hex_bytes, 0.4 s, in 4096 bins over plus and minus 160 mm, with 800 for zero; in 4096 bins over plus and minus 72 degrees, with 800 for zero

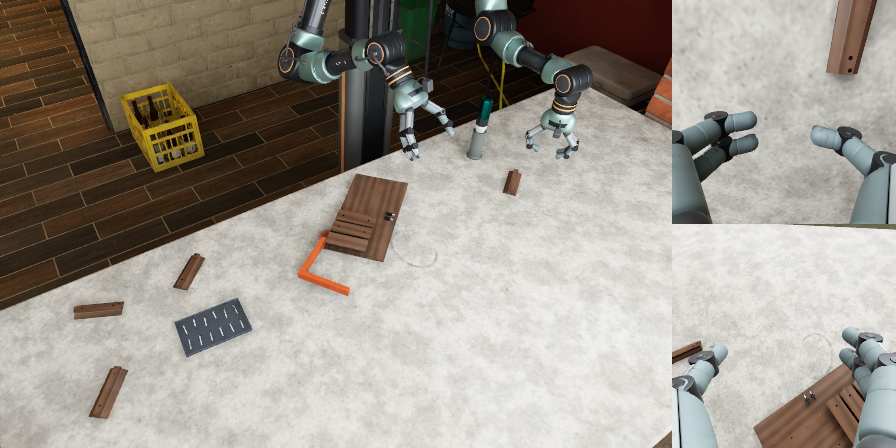R 222 705 983, 48 71 -52, -73 0 -68, 112, tips 0 -65 145, 12 64 147, -12 64 146. L 608 905 1200, 0 100 0, -92 0 40, 46, tips 0 32 129, 12 -31 131, -12 -30 131. Base. Camera 964, 0 70 71, 100 0 0

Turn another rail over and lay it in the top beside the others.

7F88198027FF8007FF1BC80080080080080080080080080081180C7FC8007FF800A1B800800800800800800800800800801437803
